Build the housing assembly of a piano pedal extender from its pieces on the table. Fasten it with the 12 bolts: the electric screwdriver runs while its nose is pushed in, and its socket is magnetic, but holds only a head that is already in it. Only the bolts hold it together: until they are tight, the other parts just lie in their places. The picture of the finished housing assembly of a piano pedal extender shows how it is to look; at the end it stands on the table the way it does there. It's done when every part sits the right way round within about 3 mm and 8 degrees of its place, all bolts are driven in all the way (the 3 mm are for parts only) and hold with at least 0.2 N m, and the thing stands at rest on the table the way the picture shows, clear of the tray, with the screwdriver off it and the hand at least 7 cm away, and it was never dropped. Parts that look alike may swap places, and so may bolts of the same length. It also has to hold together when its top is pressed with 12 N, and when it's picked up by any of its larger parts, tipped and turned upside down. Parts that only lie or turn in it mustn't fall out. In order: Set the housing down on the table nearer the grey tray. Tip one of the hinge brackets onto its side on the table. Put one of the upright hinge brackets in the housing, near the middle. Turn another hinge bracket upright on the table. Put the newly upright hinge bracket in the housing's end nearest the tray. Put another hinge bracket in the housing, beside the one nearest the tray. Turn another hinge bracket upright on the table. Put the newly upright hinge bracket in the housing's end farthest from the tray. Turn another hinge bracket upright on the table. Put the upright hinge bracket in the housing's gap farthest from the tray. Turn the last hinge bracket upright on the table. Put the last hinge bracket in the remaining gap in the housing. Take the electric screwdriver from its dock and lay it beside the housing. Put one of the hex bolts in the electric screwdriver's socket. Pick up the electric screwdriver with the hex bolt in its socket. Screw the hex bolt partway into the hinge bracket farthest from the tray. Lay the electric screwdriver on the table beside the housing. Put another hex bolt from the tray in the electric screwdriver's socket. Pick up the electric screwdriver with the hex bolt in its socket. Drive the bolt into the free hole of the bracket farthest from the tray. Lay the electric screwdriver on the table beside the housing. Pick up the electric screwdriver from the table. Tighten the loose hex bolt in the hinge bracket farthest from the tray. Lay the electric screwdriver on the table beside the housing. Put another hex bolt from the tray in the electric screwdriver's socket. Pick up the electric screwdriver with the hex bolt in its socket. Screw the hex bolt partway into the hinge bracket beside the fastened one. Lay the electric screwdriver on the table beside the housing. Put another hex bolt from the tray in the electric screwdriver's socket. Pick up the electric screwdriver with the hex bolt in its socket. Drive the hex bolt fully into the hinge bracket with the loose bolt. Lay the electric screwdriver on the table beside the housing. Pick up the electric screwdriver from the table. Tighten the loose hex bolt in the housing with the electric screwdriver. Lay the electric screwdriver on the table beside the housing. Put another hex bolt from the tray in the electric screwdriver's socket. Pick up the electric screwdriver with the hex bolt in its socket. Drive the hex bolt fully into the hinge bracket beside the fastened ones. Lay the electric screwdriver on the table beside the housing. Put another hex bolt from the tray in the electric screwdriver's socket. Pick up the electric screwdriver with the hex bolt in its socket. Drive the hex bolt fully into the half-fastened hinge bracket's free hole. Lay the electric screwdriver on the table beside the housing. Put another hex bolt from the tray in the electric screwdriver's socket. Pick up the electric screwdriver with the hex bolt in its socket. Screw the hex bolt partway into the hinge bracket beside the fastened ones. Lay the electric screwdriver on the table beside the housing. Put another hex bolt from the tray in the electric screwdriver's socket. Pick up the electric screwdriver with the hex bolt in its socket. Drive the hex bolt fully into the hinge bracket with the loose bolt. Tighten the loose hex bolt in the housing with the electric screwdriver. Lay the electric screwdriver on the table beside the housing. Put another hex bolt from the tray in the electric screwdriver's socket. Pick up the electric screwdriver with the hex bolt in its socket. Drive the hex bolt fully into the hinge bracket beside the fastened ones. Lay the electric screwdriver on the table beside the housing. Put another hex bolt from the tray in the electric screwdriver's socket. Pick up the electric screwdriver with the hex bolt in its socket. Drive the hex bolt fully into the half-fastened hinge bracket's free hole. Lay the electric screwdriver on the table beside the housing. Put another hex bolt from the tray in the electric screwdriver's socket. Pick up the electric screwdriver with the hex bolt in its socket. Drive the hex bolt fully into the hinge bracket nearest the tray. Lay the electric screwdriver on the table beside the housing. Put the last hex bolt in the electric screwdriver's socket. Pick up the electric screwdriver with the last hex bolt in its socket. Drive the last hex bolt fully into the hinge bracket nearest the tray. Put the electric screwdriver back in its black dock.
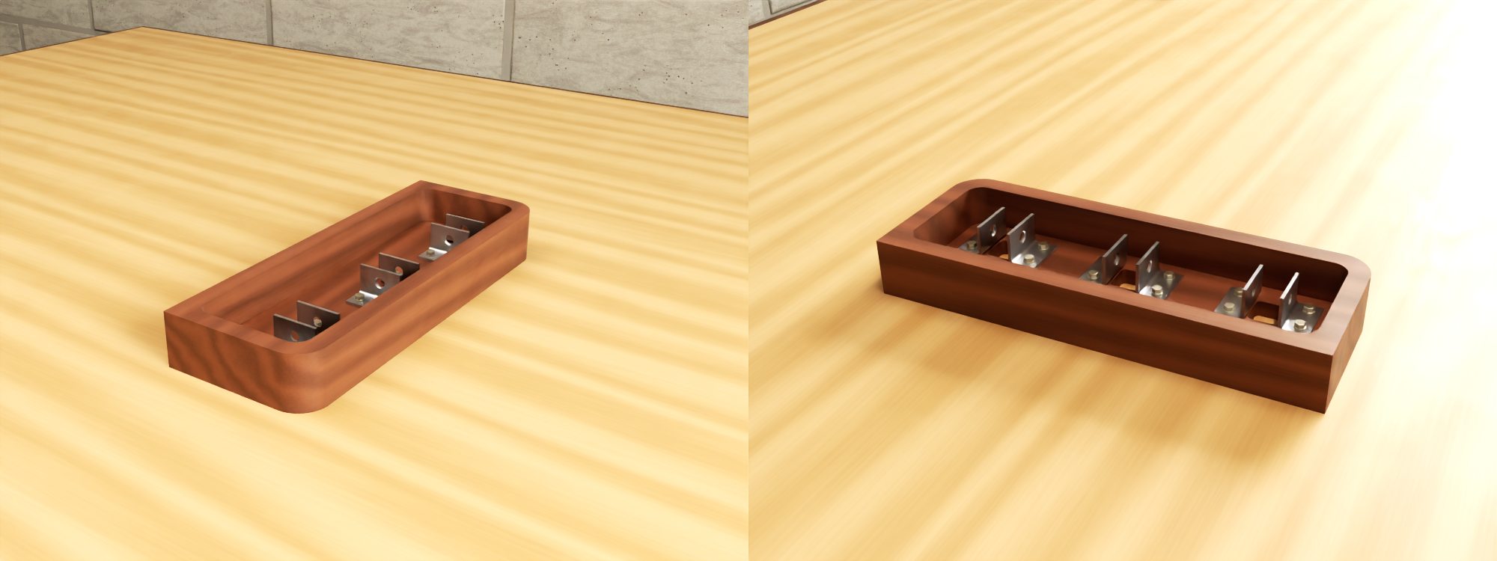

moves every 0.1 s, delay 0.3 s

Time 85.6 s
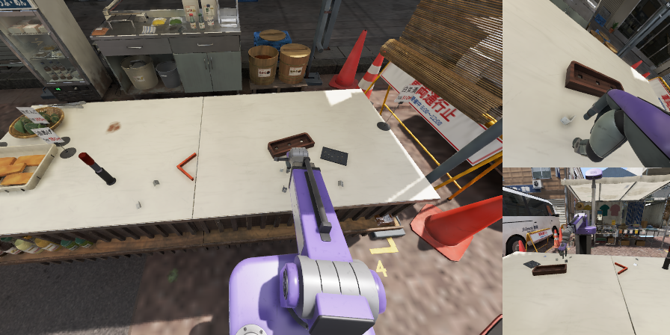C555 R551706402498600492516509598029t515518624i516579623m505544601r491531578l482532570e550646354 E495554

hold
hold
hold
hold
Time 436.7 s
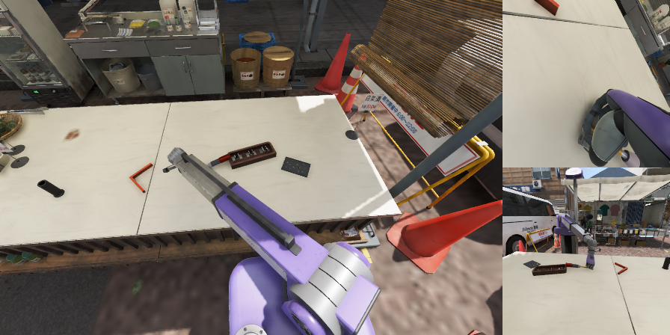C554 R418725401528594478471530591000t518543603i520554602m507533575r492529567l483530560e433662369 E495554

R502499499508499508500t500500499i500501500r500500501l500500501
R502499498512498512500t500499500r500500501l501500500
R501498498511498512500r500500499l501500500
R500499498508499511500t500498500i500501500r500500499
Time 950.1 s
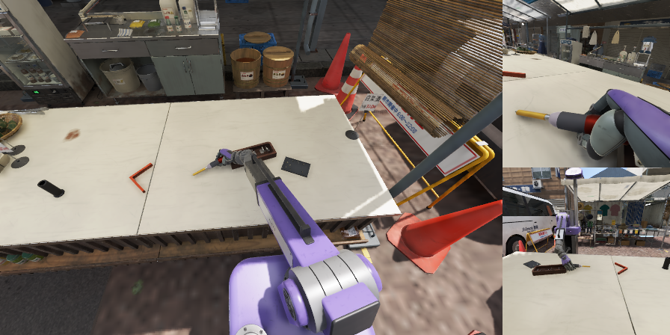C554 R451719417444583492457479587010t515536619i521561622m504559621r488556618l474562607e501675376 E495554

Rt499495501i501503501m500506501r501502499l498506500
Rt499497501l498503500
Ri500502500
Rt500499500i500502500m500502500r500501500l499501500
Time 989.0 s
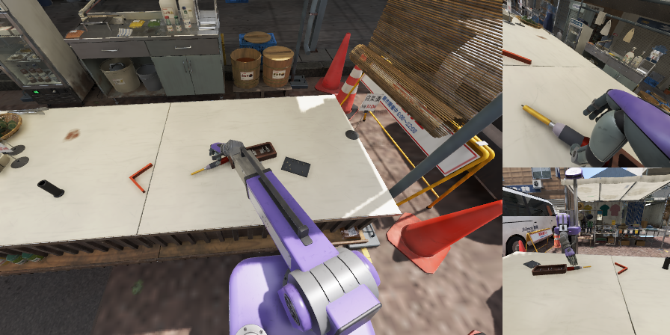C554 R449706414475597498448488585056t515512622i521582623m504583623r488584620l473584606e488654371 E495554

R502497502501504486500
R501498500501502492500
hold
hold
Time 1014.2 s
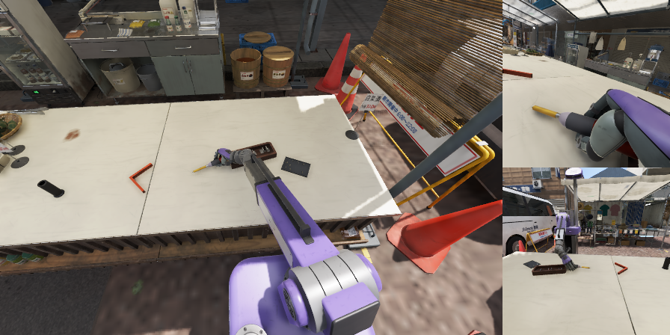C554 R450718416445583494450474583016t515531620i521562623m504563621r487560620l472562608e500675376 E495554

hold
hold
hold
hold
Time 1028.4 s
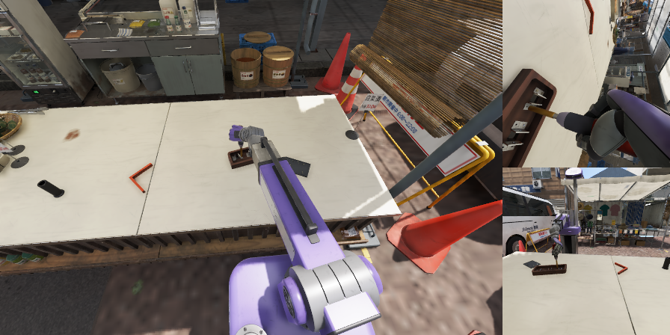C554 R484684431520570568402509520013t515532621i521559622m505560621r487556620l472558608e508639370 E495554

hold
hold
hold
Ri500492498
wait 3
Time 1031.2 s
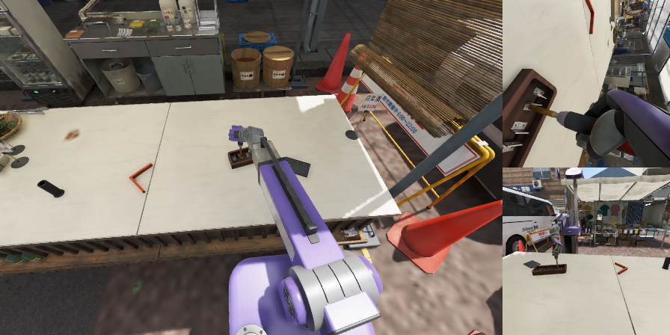C554 R484684431520570568402509520011t515533621i521559622m505560621r487556620l472557608e507639370 E495554

hold
R501499499
R501499499
hold
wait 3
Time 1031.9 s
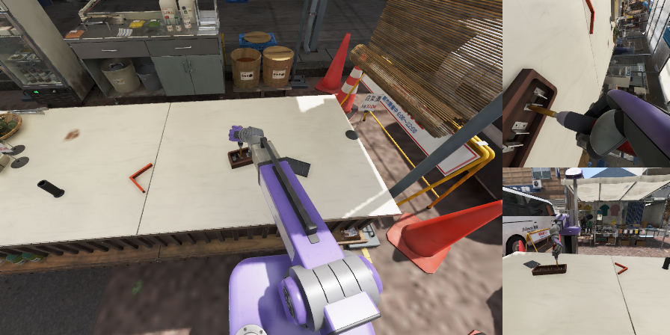C554 R484685431520570568402509520011t515533621i521559622m505560621r487556620l472557607e507640370 E495554

hold
hold
hold
hold
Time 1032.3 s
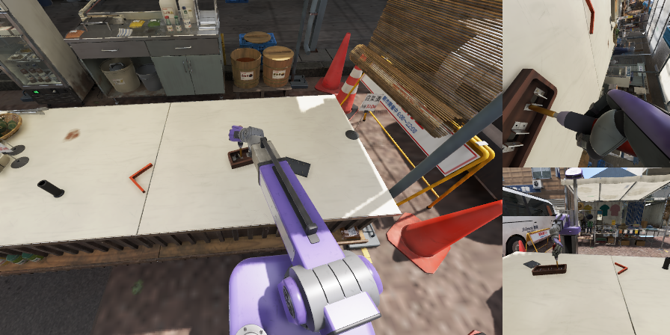C554 R484685431520570568402509520011t515533621i521559622m505560621r487556620l472557607e507640370 E495554

hold
hold
hold
hold
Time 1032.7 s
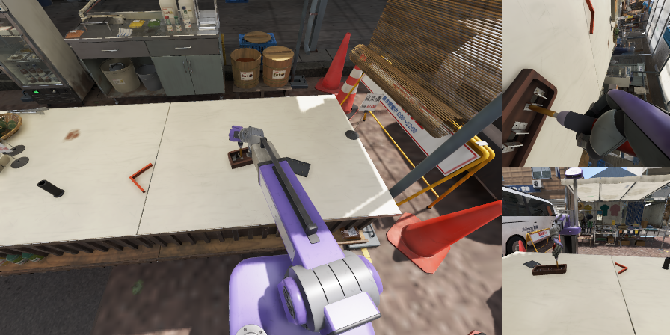C554 R484685431520570568402509520011t515533621i521559622m505560621r487556620l472557607e507640370 E495554

hold
hold
hold
hold
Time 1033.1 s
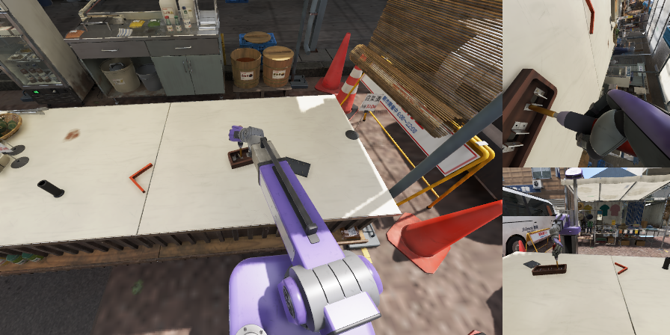C554 R484685431520570568402509520011t515533621i521559622m505560621r487556620l472557607e507640370 E495554

hold
hold
hold
hold
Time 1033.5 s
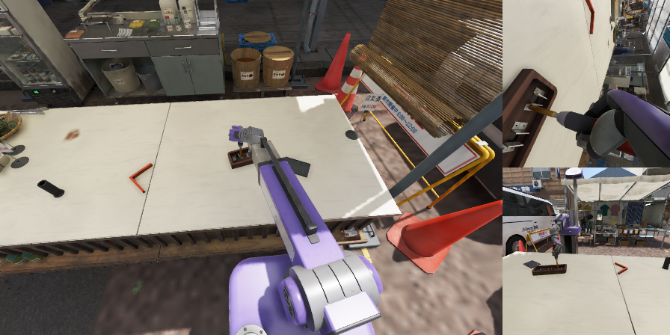C554 R484685431520570568402509520011t515533621i521559622m505560621r487556620l472557607e507640370 E495554

hold
hold
hold
hold
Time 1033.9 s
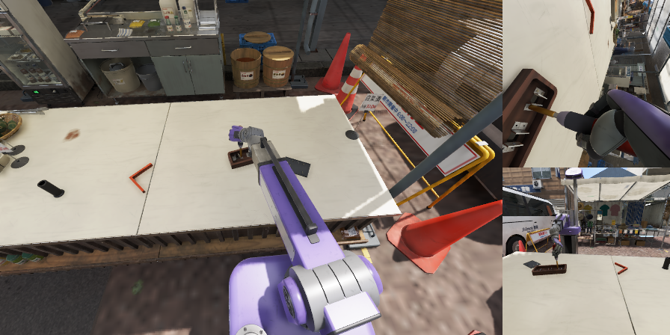C554 R484685431520570568402509520011t515533621i521559622m505560621r487556620l472557607e507640370 E495554

hold
hold
hold
hold
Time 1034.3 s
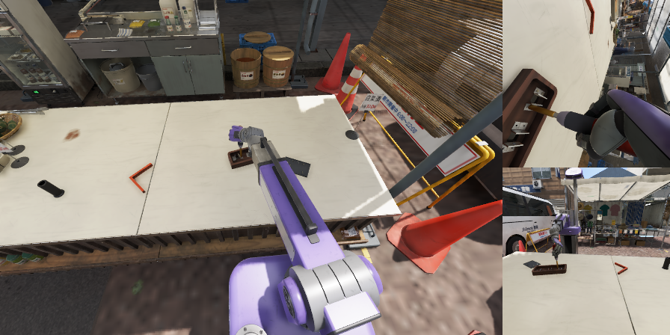C554 R484685431520570568402509520011t515533621i521559622m505560621r487556620l472557607e507640370 E495554

hold
hold
R501497499
R501496499
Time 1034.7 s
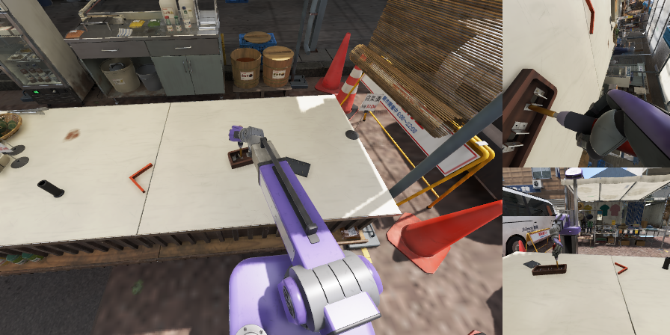C554 R484685431520570568402509520011t515533621i521559622m505560621r487556620l472557607e507640370 E495554

R502496500
R503497500
hold
R502499499
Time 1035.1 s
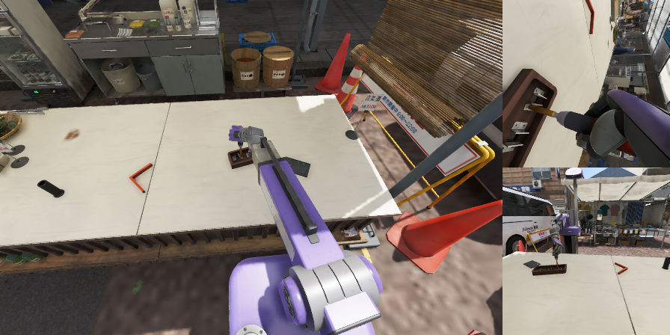C554 R484684431520570568402509520011t515533621i521559622m505560621r487556620l472557607e507640370 E495554

hold
R501500499
hold
hold
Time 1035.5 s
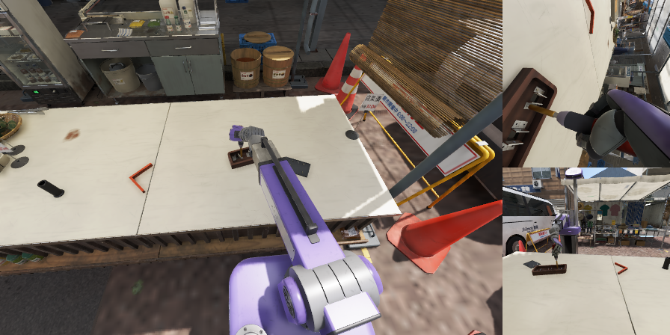C554 R484684432520570568402509520011t515533621i521559622m505560621r487556620l472557607e508639370 E495554

R501499499
hold
hold
hold
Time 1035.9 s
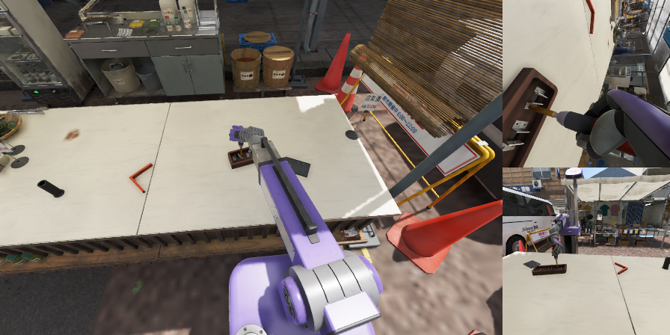C554 R484685432520570568402509520011t515533621i521559622m505560621r487556620l472557607e508640370 E495554

hold
hold
hold
hold
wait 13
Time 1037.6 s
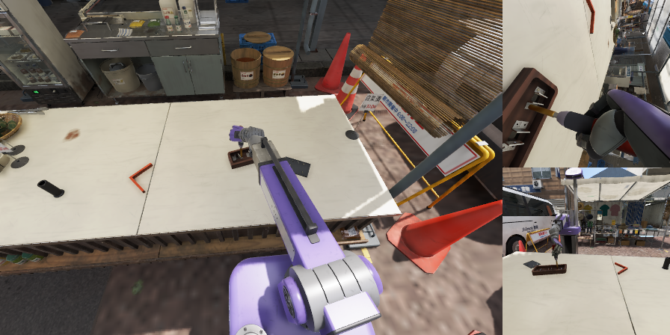C554 R484685432520570568402509520011t515533621i521559622m505560621r487556620l472557607e508640370 E495554

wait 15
R500498499
R500498498
R499498498
hold
hold
R501499499
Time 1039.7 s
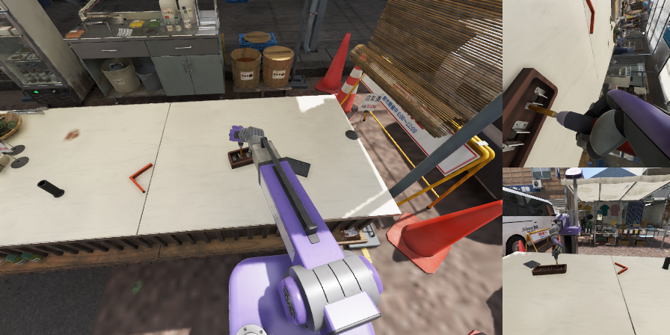C554 R484685432520570568402509520011t515533621i521559622m505560621r487556620l472557607e508640370 E495554

hold
R501499499
R501499499
hold
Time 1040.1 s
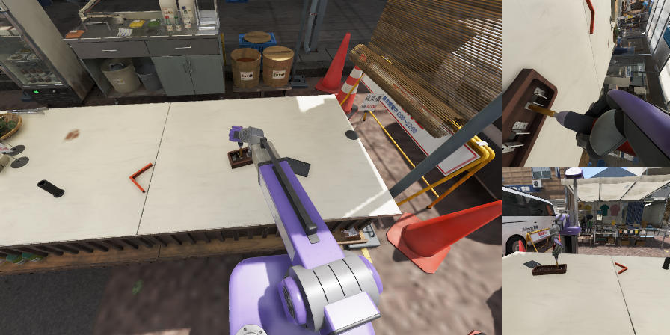C554 R484685431520570568402509520011t515533621i521559622m505560621r487556620l472557607e507640370 E495554

hold
hold
hold
hold
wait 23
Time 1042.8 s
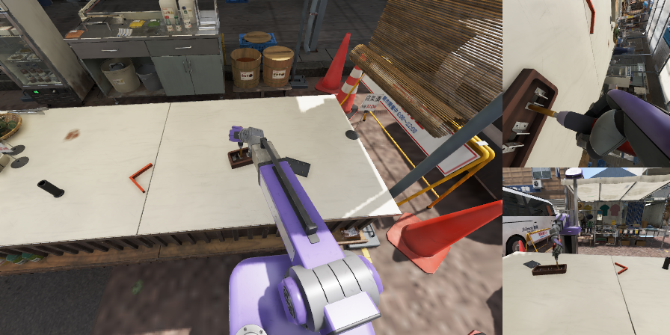C554 R484685431520570568402509520011t515533621i521559622m505560621r487556620l472557607e508640370 E495554

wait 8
R501499499
hold
hold
R501499499
hold
R501500499
hold
hold
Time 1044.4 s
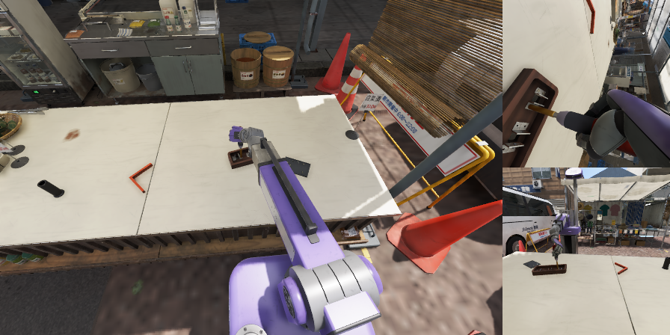C554 R484686432520570568402509520011t515533621i521559622m505560621r487556620l472557607e508641370 E495554

hold
hold
hold
hold
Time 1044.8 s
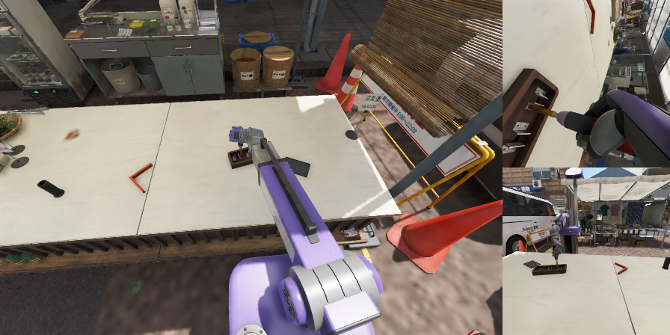C554 R484686432520570568402509520011t515533621i521559622m505560621r487556620l472557607e507641370 E495554

hold
hold
hold
hold
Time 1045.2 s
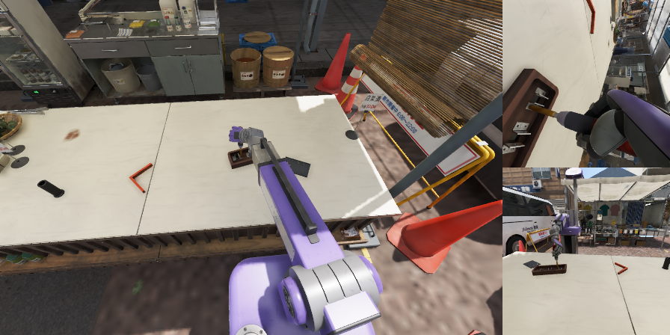C554 R484686432520570568402509520011t515533621i521559622m505560621r487556620l472557607e507641370 E495554

hold
hold
hold
hold
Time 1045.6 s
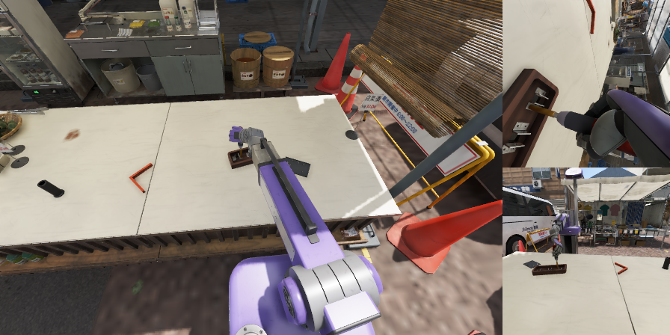C554 R484686432520570568402509520011t515533621i521559622m505560621r487556620l472557607e507641370 E495554

hold
hold
hold
hold
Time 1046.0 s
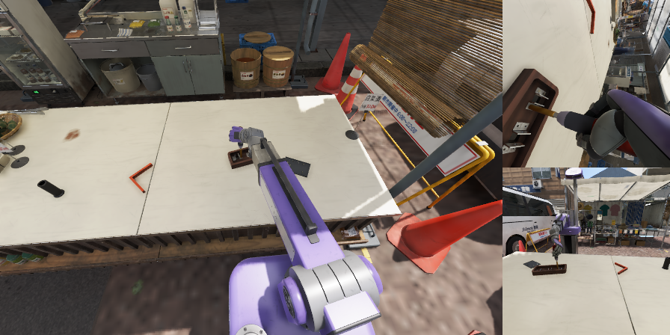C554 R484686432520570568402509520011t515533621i521559622m505560621r487556620l472557607e507641370 E495554

hold
hold
hold
hold
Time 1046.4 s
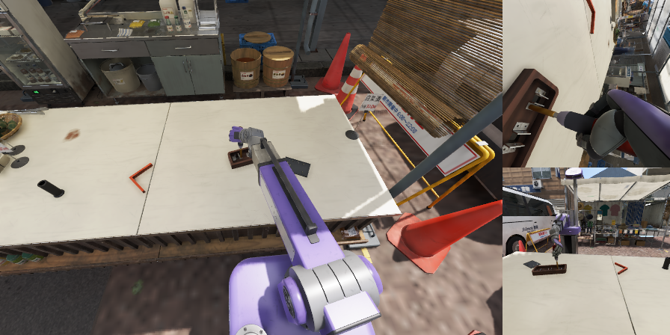C554 R484686432520570568402509520011t515533621i521559622m505560621r487556620l472557607e507641370 E495554

hold
hold
hold
hold
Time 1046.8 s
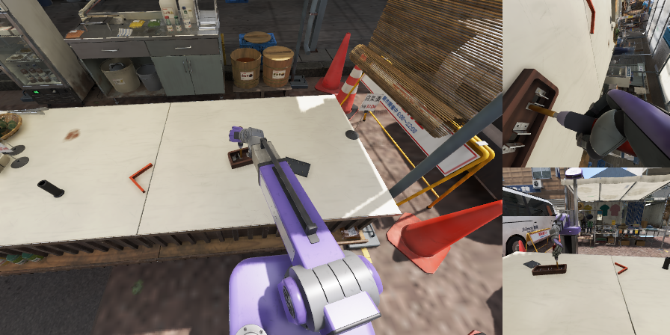C554 R484686432520570568402509520011t515533621i521559622m505560621r487556620l472557607e507641370 E495554

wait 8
R501498499
R500497499
hold
R500497499
hold
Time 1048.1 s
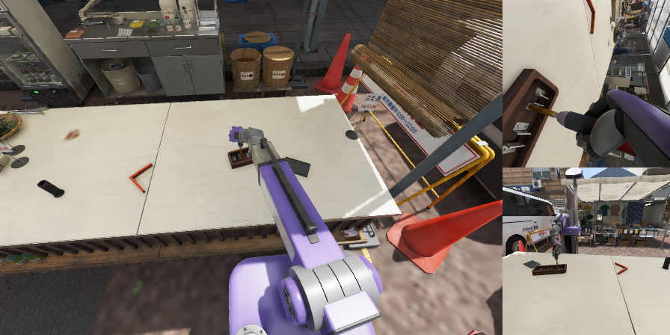C554 R484686431520570568402509520011t515533621i521559622m505560621r487556620l472557607e507641370 E495554

hold
hold
R501499499
hold
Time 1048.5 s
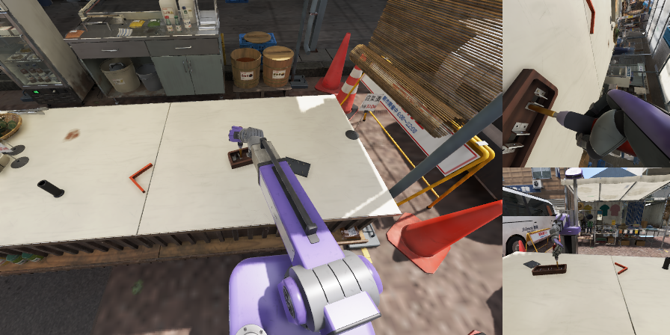C554 R483685431520570568402509520011t515533621i521559622m505560621r487556620l472557607e507640370 E495554

hold
R501499499
hold
R501499499
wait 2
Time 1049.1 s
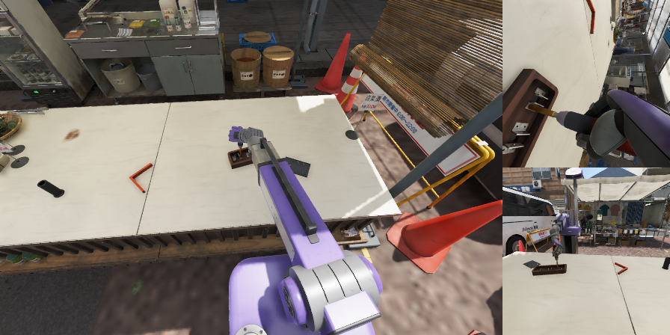C554 R483686431520570568402509520011t515533621i521559622m505560621r487556620l472557607e507641370 E495554

hold
hold
hold
hold
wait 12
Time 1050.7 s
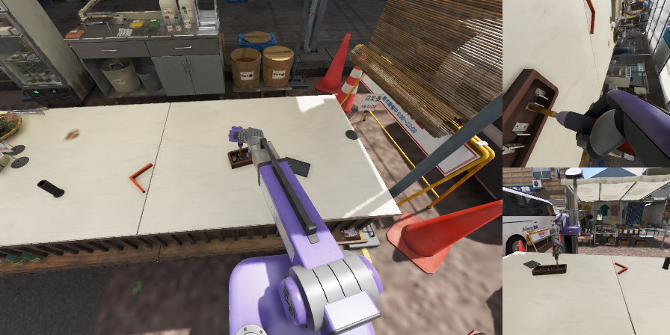C554 R483686431520570568402509520011t515533621i521559622m505560621r487556620l472557607e507641370 E495554

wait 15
R501497499
hold
R502497500
hold
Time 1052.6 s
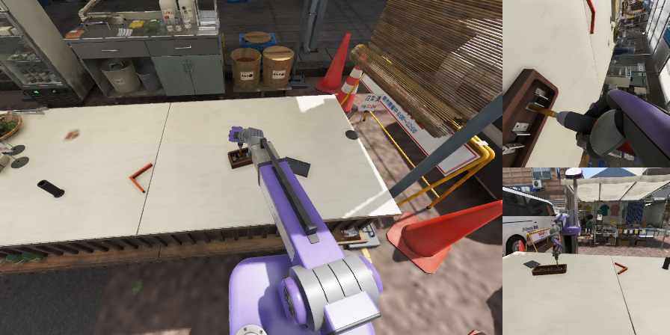C554 R483686431520570568402509520011t515533621i521559622m505560621r487556620l472557607e507641370 E495554

hold
R501499499
hold
hold
